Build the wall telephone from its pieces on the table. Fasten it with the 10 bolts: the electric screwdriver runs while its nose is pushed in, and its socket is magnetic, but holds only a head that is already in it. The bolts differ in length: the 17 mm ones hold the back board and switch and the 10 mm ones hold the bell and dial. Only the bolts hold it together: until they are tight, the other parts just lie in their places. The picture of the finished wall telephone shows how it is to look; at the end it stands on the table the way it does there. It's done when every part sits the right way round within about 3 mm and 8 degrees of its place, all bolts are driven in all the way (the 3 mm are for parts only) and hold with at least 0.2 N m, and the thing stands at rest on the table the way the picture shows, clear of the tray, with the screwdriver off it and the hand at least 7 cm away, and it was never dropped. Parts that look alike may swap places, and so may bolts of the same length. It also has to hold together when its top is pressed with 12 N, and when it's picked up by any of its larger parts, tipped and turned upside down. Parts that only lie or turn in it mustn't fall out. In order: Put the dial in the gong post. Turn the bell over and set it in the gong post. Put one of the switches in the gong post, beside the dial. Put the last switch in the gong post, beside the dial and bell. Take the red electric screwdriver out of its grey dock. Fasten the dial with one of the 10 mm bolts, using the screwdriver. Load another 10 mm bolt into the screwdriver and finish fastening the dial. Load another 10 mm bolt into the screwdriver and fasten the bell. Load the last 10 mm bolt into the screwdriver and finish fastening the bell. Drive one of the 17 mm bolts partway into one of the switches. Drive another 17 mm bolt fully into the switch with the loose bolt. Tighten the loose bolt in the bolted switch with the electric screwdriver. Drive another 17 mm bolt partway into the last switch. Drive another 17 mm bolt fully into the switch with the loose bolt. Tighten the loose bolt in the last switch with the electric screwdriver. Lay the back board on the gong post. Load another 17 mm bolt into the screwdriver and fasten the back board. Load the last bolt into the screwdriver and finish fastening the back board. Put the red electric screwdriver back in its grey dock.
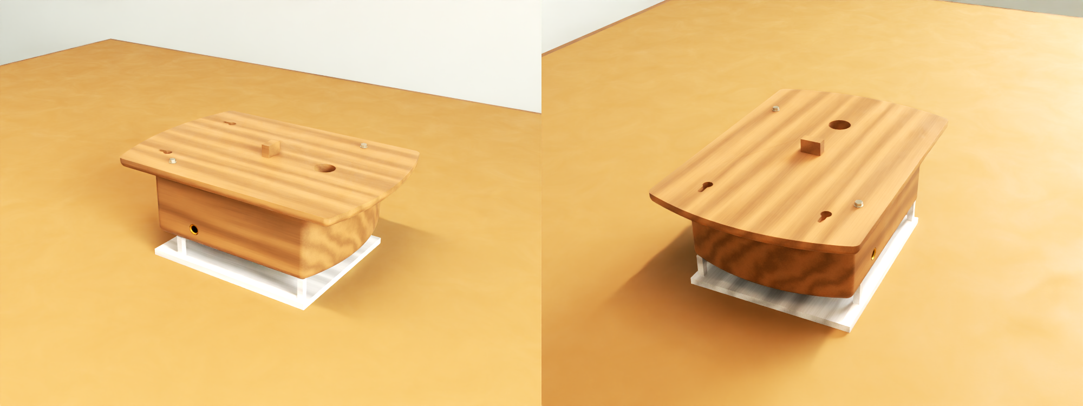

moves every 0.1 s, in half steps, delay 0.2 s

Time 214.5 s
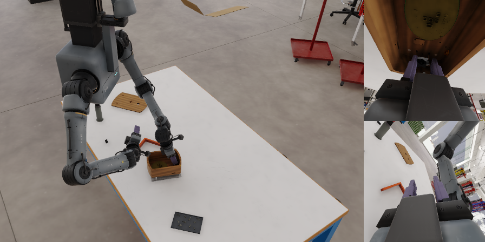C540 R445817605499511599538408511046e401770486 L500865595530595507478499598037e453795673

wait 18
L500502500500498500500
L500504500
L500506500
L500506500
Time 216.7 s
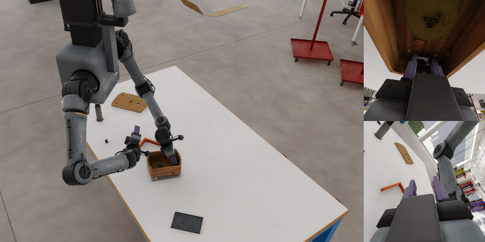C540 R445817605499511599538408511046e402770486 L500865595530595508477499597037e453795673

L500506500
L499506499
L499506499
L500506500
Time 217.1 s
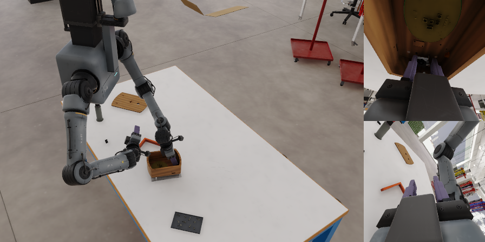C540 R445817606499511599538408511046e402770486 L500866595530595508477499597037e453795673

L499506501
L499506504
hold
L497506503
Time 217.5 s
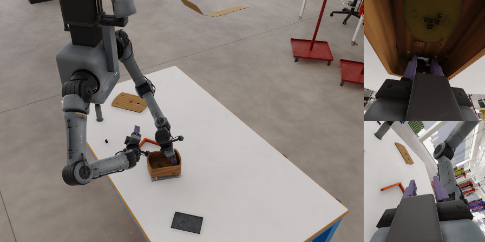C540 R445817605499511599538408511046e402770486 L500866595531595508477499597037e453795673

L496506501501500501500
hold
L493506501
hold
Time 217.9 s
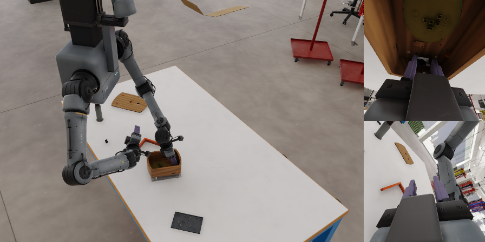C540 R445817605499511599538408511046e402770486 L499866595530595508477499597037e453795673

L494506500
hold
hold
hold
